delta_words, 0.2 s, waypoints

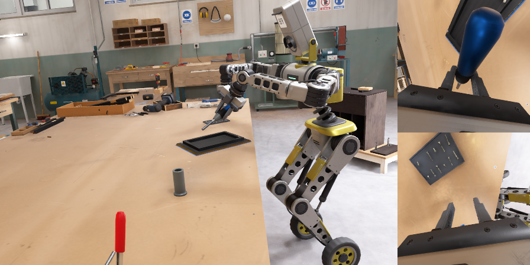R 139 397 2056, -1 100 0, 100 1 8, 45. L 72 332 1517, -52 78 35, 64 62 -45, 34. Base. Camera 521, -2 26 97, 100 8 0

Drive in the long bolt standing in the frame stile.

R right 0 L right 19 up 7 away 34 tipaway 13 ccw 9 tipright 5 close 10 B500500500
